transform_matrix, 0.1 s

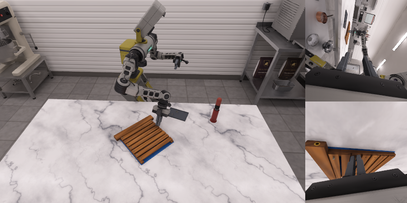R 338 -501 41, -8 -47 -88, 99 -17 0, 6. L 309 142 140, 0 -100 1, 0 1 100, 40. Base. Camera 585 -1324 987, -25 72 -65, 95 31 -1
right matrix: 0.151 0.985 -0.083 0.338 0.866 -0.172 -0.469 -0.501 -0.476 -0.001 -0.879 0.041; gripper: 0.006
left matrix: 1.000 -0.002 -0.002 0.309 -0.001 0.009 -1.000 0.142 0.002 1.000 0.009 0.140; gripper: 0.040
base: 0.000 0.000 0.000

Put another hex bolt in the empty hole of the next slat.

right matrix: 0.150 0.985 -0.082 0.338 0.868 -0.171 -0.467 -0.501 -0.474 -0.002 -0.881 0.041; gripper: 0.000
base: 0.000 0.000 -0.001
